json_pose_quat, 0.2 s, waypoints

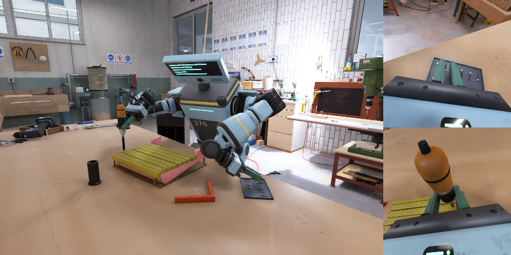R 659 -114 946, 83 0 -56, 0 -100 0, 35. L 483 460 794, -48 72 -50, 84 55 0, 13. Base. Camera 1240 719 1153, -78 -59 -22, -60 80 0
{"right": {"position": [0.659, -0.114, 0.946], "rotation": [0.001, -0.884, 0.000, -0.467], "gripper": 0.035}, "left": {"position": [0.483, 0.460, 0.794], "rotation": [0.440, -0.412, -0.762, -0.237], "gripper": 0.013}, "base": [0.000, 0.000, 0.000]}

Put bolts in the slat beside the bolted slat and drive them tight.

{"right": {"position": [0.657, -0.116, 0.945], "gripper": 0.000}}
